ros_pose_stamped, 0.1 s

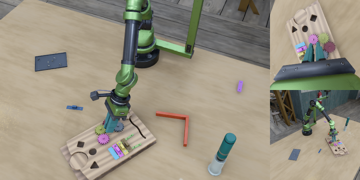R 462 74 77, 41 -15 -90, -67 -72 -18, 12. Camera 936 397 993, -57 -26 -78, -42 91 0
pose: {position: {x: 0.4623, y: 0.0741, z: 0.0772}, orientation: {x: -0.900, y: 0.373, z: -0.224, w: 0.008}}
gripper: {position: 0.0118}

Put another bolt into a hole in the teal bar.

pose: {position: {x: 0.4466, y: 0.0290, z: 0.0772}, orientation: {x: -0.888, y: 0.357, z: -0.272, w: 0.095}}
